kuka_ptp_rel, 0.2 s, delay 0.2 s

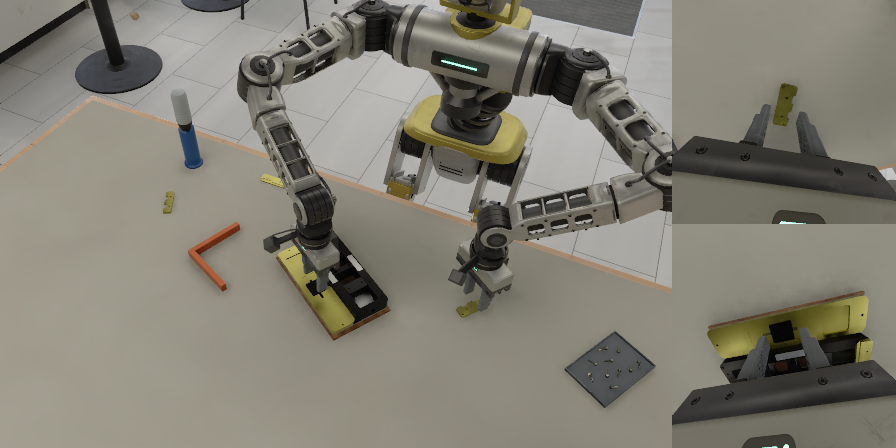R joints 90 26 -111 81 -87 70 -94, 500 -129 814, 0 -1 -100, -53 -85 1, 44. L joints 92 44 -116 111 -98 67 32, 391 180 801, 0 1 -100, -59 -81 -1, 37. Torso joints 374. Base. Camera 1163 249 1799, -61 -30 -74, -45 89 0

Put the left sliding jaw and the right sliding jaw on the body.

R: PTP_REL {A1 1.81, A2 7.53, A3 -1.05, A4 9.79, A5 -2.23, A6 -0.19, A7 -1.33}
R: GRIP(69.7)
L: PTP_REL {A1 -1.07, A2 -0.37, A3 -0.32, A4 -0.65, A5 -0.93, A6 -0.80, A7 0.21}
